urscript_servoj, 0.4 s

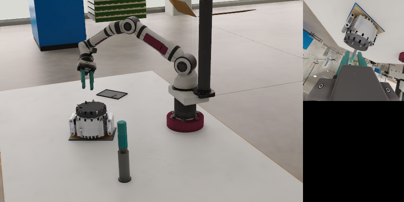R joints 46 54 68 5 119 -18, 402 -168 952, 18 82 -54, -94 -1 -33, 26. Camera 748 1583 1561, -32 -87 -36, -93 36 -2
servoj([0.7990, 0.9350, 1.1887, 0.0787, 2.0755, -0.3084])
rq_move(172)

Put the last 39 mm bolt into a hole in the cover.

servoj([0.7862, 0.9175, 1.1064, -0.1057, 2.0269, -0.4172])
